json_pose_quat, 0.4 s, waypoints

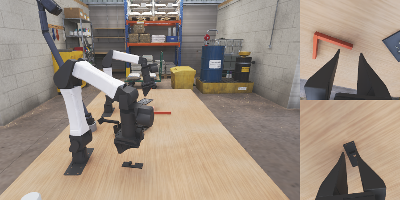R 247 -336 75, 0 15 -99, 31 94 14, 23. L 332 346 122, 21 2 -98, -16 99 -1, 40. Camera 368 -1014 498, 0 96 -30, 100 -1 -1
{"right": {"position": [0.247, -0.336, 0.075], "rotation": [0.010, -0.154, -0.985, -0.074], "gripper": 0.023}, "left": {"position": [0.332, 0.346, 0.122], "rotation": [0.108, -0.080, 0.991, 0.001], "gripper": 0.040}}

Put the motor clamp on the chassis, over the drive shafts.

{"right": {"position": [0.248, -0.341, 0.076], "rotation": [-0.003, 0.061, -0.996, -0.057]}, "left": {"rotation": [0.107, -0.080, 0.991, 0.002]}}
